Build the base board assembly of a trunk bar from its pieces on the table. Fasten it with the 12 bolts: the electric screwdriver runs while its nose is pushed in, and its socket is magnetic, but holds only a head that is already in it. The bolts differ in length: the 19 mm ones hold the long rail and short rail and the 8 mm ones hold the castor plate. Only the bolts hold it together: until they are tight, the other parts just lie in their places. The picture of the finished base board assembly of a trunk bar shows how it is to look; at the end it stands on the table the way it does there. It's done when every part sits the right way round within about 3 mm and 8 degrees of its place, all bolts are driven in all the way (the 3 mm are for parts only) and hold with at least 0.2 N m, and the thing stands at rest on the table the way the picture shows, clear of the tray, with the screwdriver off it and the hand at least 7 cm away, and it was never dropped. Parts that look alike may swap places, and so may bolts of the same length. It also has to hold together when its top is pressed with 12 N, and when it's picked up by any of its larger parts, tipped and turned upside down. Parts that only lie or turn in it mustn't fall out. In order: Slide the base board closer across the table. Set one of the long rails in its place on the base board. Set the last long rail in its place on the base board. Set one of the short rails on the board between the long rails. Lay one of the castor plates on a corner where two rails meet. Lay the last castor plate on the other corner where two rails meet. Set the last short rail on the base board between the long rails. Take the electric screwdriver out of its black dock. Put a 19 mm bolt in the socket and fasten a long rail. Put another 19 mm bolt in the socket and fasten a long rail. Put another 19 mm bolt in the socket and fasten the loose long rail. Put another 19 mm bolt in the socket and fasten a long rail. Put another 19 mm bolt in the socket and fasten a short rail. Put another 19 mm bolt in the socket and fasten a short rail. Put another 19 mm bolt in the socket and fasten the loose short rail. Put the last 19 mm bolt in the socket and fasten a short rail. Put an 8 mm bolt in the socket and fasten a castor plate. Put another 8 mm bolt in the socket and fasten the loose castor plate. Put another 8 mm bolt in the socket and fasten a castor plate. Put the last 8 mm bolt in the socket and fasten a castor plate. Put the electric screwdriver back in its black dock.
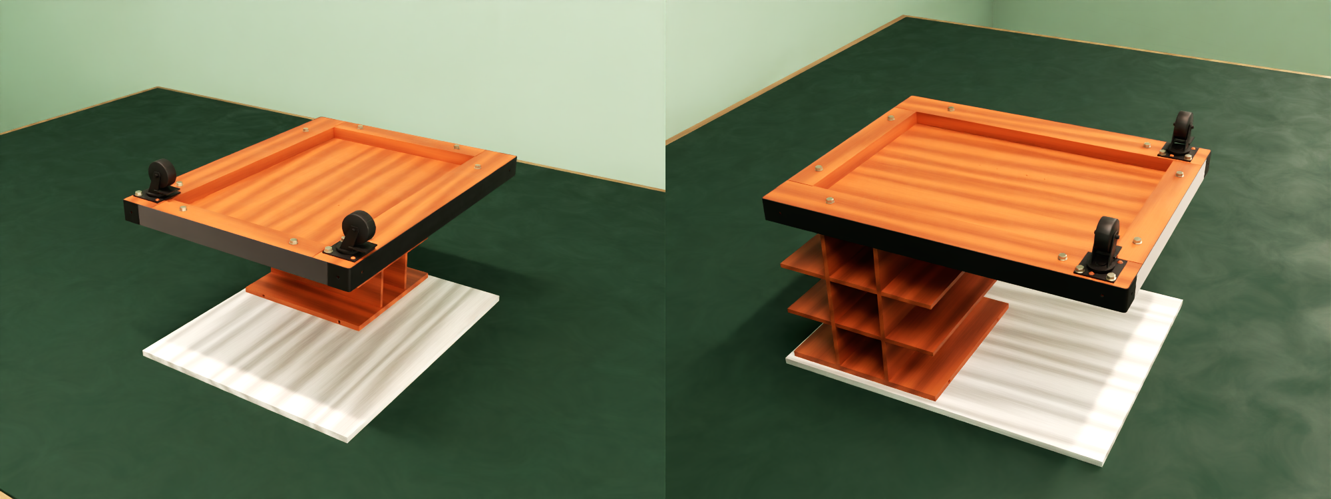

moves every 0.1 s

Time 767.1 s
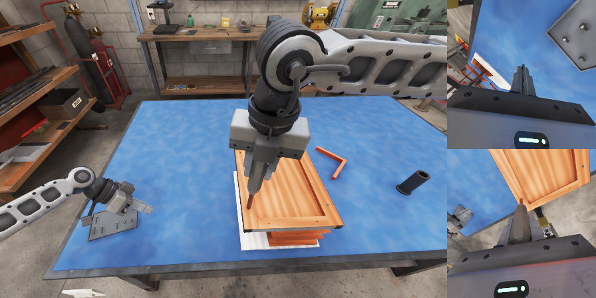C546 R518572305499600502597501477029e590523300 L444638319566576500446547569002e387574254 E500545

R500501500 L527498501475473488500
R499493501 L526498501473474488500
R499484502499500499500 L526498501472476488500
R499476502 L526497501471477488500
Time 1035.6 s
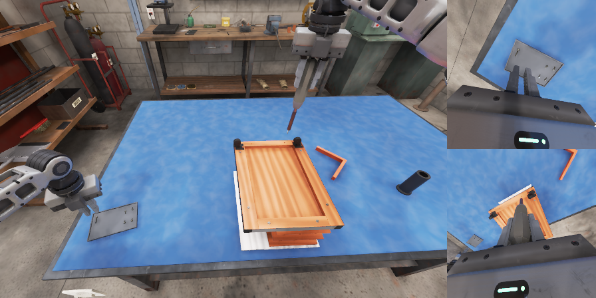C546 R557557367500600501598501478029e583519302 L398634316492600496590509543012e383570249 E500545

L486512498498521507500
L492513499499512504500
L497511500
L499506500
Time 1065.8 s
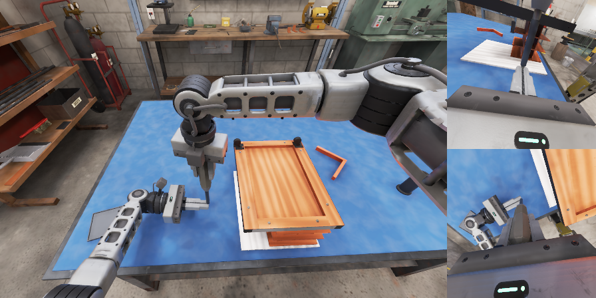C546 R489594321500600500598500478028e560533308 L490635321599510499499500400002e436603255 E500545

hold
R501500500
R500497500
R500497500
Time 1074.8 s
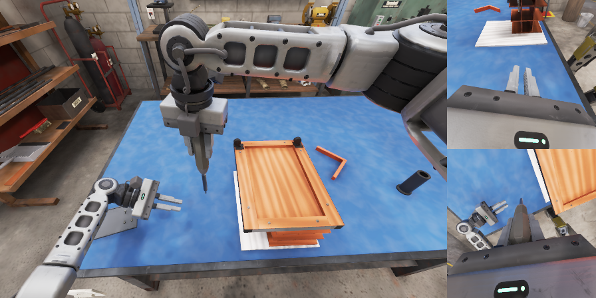C546 R489571320500600500598500478029e560522307 L465634320589545499487525404012e420600250 E500545

R505450504 L457502496519512528500
R511457513 L457502497518514529500
R519470523 L457503497516516529500
R525485532 L457502496514517528500
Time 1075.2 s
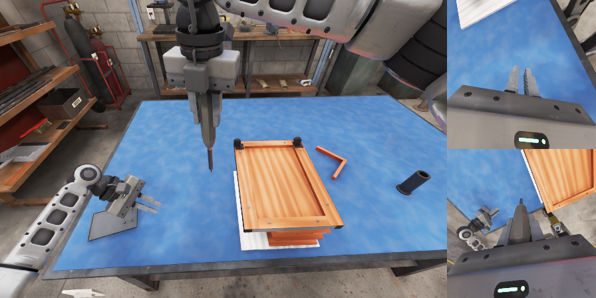C546 R493556325500600500598500478029e562514306 L449635319566575499458536417012e407594248 E500545

R529497538 L456500496513518528500
R530502541 L456498496511520529500
R530501541 L456497497508521529500
R530500540 L456497497506521528500
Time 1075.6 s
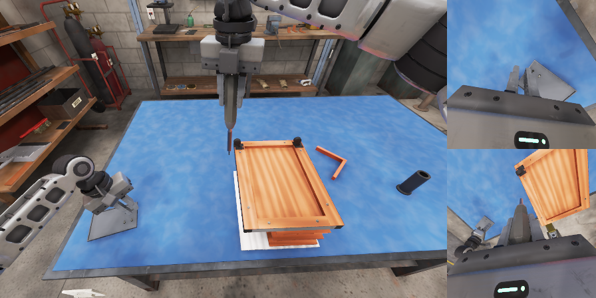C546 R507555344500600500598500478029e566515305 L427635317524597499420520443012e396586248 E500545

R530499539 L461500497504519525500
R531500539 L472507498502514519500
R530501537 L483511499500508511500
R528501532 L492512499500504505500
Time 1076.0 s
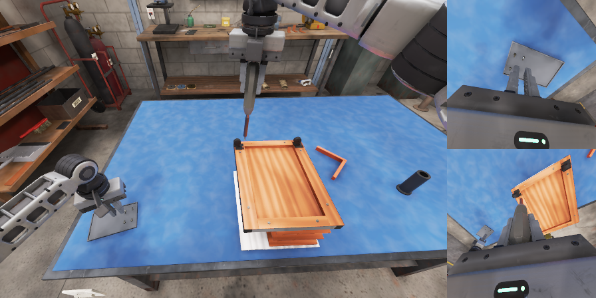C546 R520556360499600500597501478029e566516306 L417637317501600500409501459012e392582249 E500545

R523500525 L498509500
R516500516
R509500509
R504500504
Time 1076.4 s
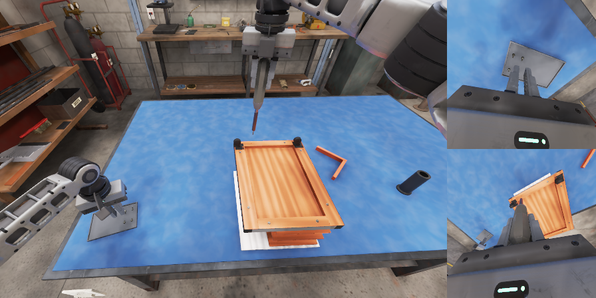C546 R527556367500600501598500478029e564516306 L417639317500600500409500459012e392582249 E500545

hold
hold
hold
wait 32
R499502500
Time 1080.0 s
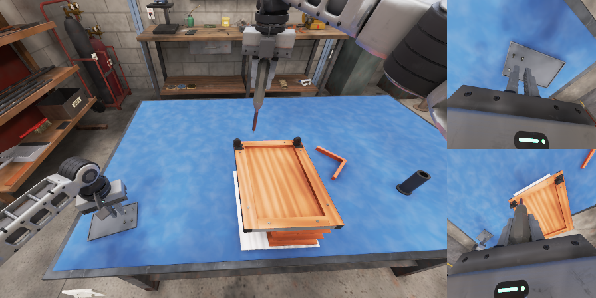C546 R527556367500600501598500478029e564516306 L417639317500600500409500459012e392582249 E500545

R498508500
R498514500
R499515500
R500513499
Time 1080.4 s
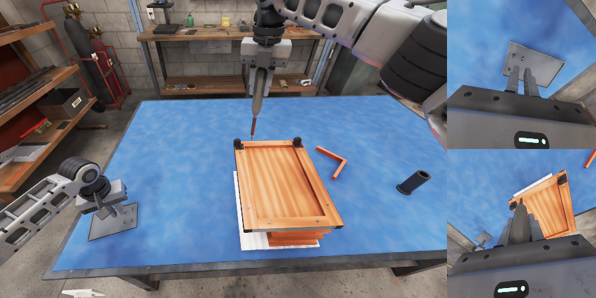C546 R526562367500600501598500478029e565519306 L417639317500600500409500459012e392582249 E500545

R500510499
R500508499
R499506500
R499505500
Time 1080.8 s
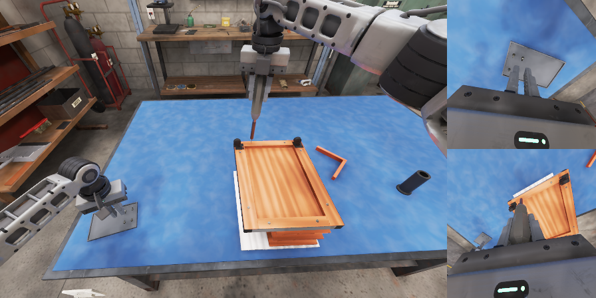C546 R526566367500600501597500478029e566521307 L417639317500600500409500459012e392582249 E500545

R499505499
R500504499
hold
hold
hold
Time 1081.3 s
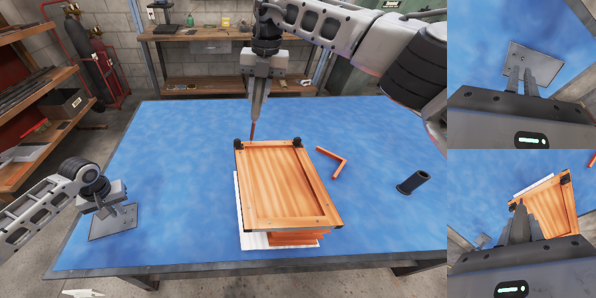C546 R526567366500600501598500478029e566522307 L417639317500600500409500459012e392582249 E500545

hold
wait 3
R501502499
hold
R502502498
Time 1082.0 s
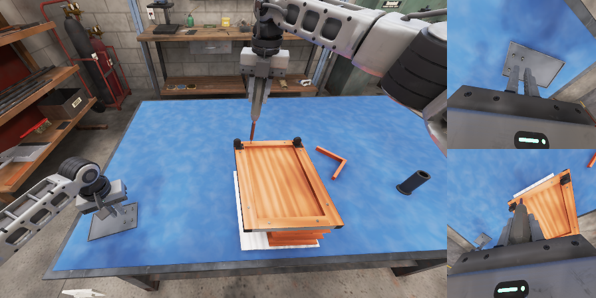C546 R526567366500600501598501478029e567522307 L417639317500600500409500459012e392582249 E500545

R503502498
R503502497
hold
R502502498
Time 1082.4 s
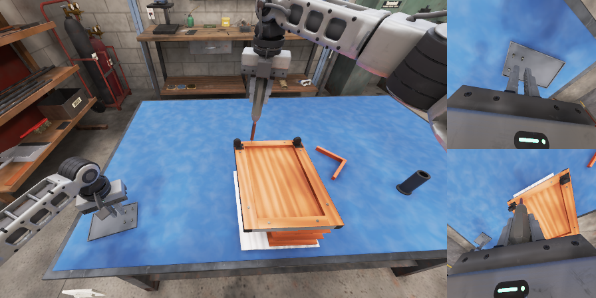C546 R527567366499600502598501478029e568522306 L417639317500600500409500459012e392582249 E500545

R502502498
hold
R502501499
R501499500
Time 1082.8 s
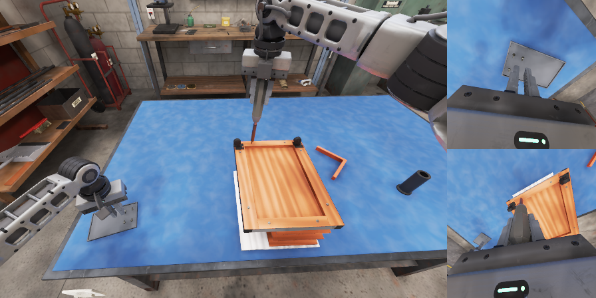C546 R527568365499600501598501478029e569522306 L417639317500600500409500459012e392582249 E500545

R500498500
R498499500
R498499501
R498499501
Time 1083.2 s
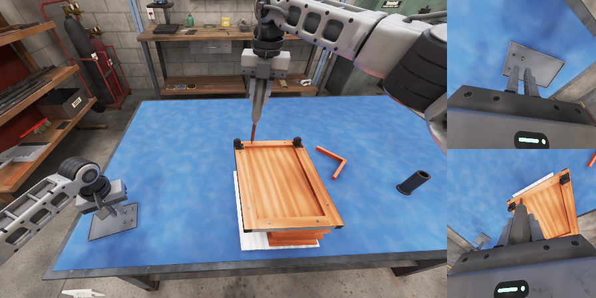C546 R527568366500600501598500478029e568522306 L417639317500600500409500459012e392582249 E500545

hold
hold
hold
hold
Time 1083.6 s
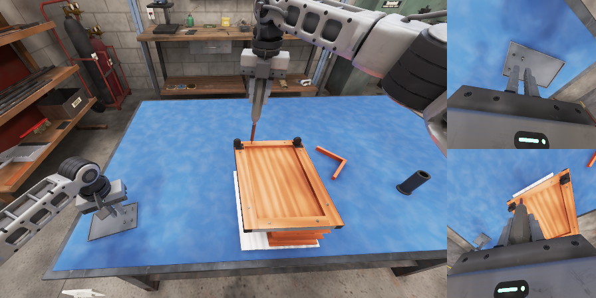C546 R526568366500600501598500478029e567522307 L417639317500600500409500459012e392582249 E500545

hold
hold
hold
R500500500
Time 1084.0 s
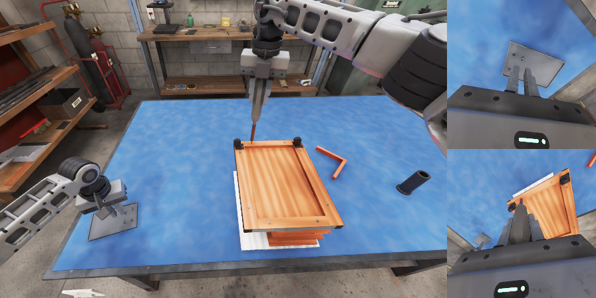C546 R526568366500600501598500478029e567522307 L417639317500600500409500459012e392582249 E500545

R500503500
R500506500
R500506499
R500506499
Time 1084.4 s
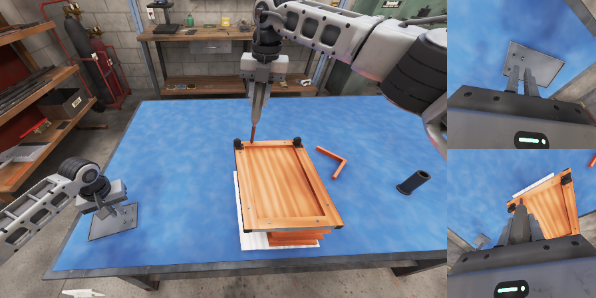C546 R526570366500600501598500478029e567523307 L417639317500600500409500459012e392582249 E500545

R500506500
R500507500
R500506500
R500506500
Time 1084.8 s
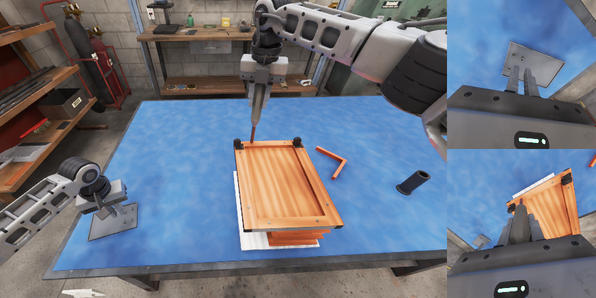C546 R527571366500600501598500478029e568524307 L417639317500600500409500459012e392582249 E500545

R500506500
R500507500
hold
hold
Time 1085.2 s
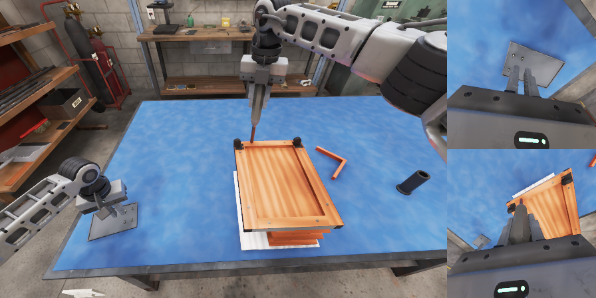C546 R527571366500600501598500478029e568524307 L417639317500600500409500459012e392582249 E500545

hold
R500506500
hold
hold
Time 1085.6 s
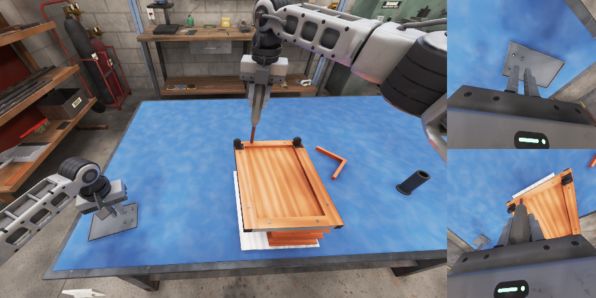C546 R527571366500600501598500478029e568524307 L417639317500600500409500459012e392582249 E500545

R500506500
R500507500
hold
R500507500
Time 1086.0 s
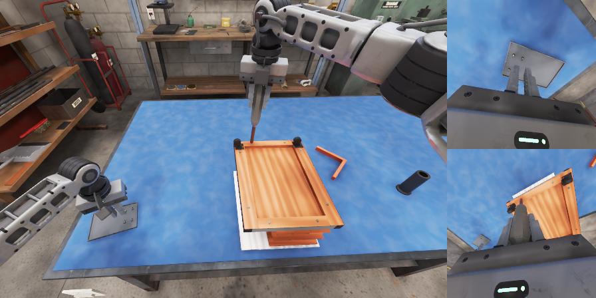C546 R527571366500600501598500478029e568524307 L417639317500600500409500459012e392582249 E500545

hold
R500508500
hold
hold
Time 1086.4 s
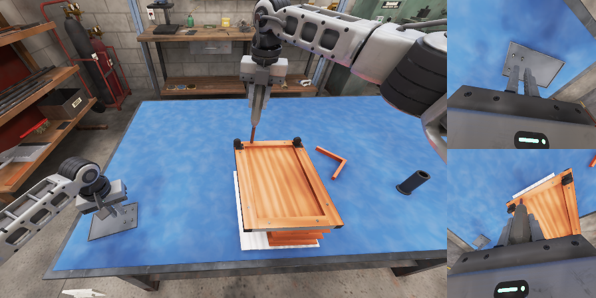C546 R527571366500600501598500478029e568524307 L417639317500600500409500459012e392582249 E500545

hold
hold
hold
hold
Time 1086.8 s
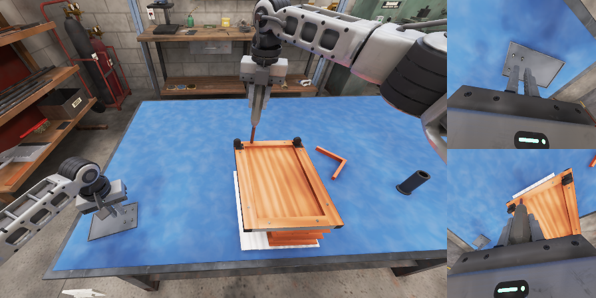C546 R527571366500600501598500478029e568524307 L417639317500600500409500459012e392582249 E500545

hold
hold
hold
hold
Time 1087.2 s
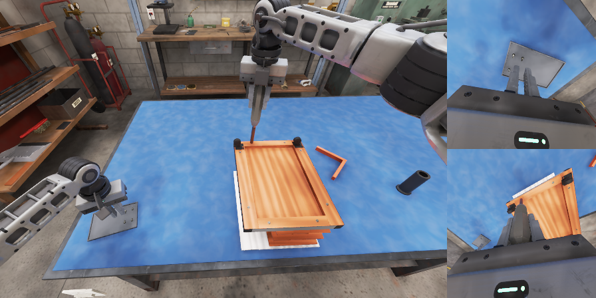C546 R527572366500600501598500478029e568524307 L417639317500600500409500459012e392582249 E500545

hold
hold
R500507500
hold
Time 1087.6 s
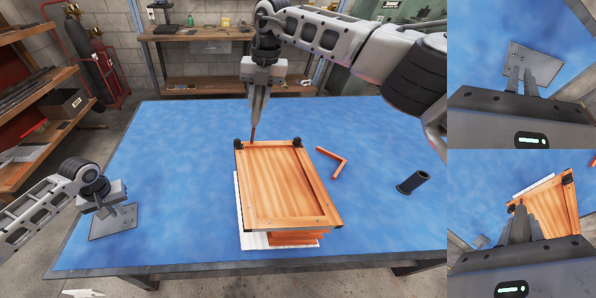C546 R527572366500600501598500478029e568524307 L417639317500600500409500459012e392582249 E500545

hold
R500507500
hold
R500507500
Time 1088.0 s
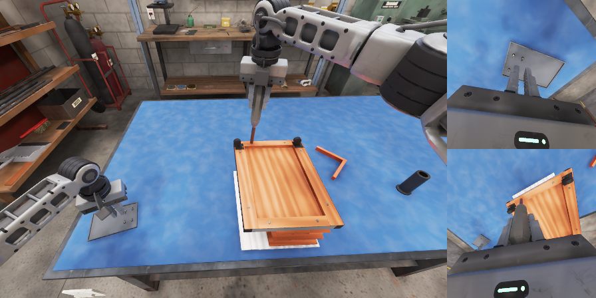C546 R527572366500600501598500478029e568524307 L417639317500600500409500459012e392582249 E500545

R500508500
hold
hold
hold
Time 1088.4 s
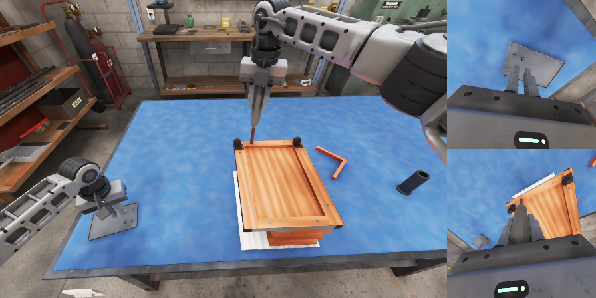C546 R527572366500600501598500478029e568524307 L417639317500600500409500459012e392582249 E500545

hold
hold
hold
hold
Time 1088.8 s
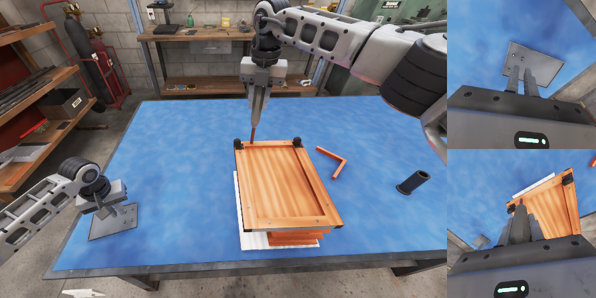C546 R527572366500600501598500478029e568524307 L417639317500600500409500459012e392582249 E500545

R500508500
hold
hold
hold
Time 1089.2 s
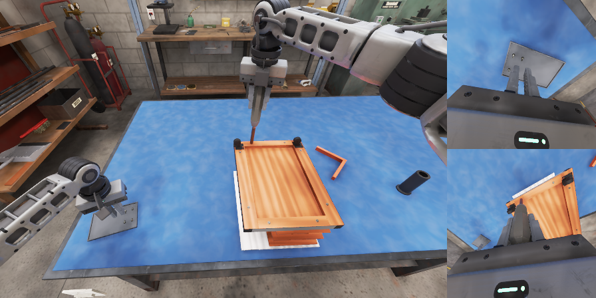C546 R527572366500600501598500478029e568524307 L417639317500600500409500459012e392582249 E500545

hold
R500508500
hold
hold
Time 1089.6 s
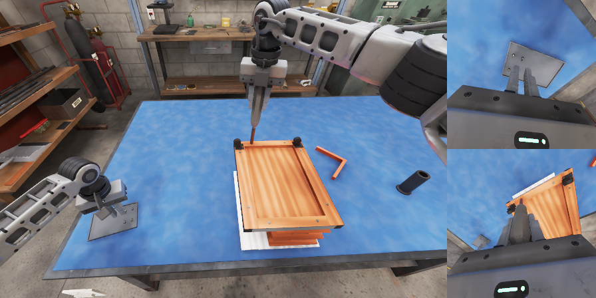C546 R527572366500600501598500478029e568524307 L417639317500600500409500459012e392582249 E500545

hold
hold
hold
hold
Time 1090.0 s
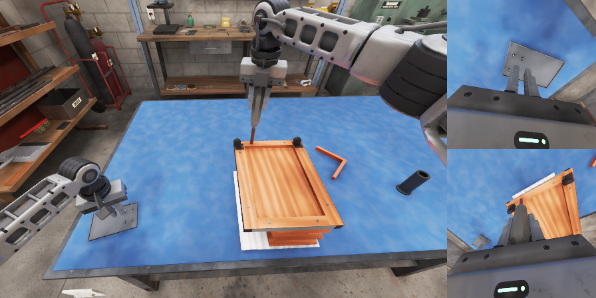C546 R527572366500600501598500478029e568525307 L417639317500600500409500459012e392582249 E500545

hold
hold
hold
hold
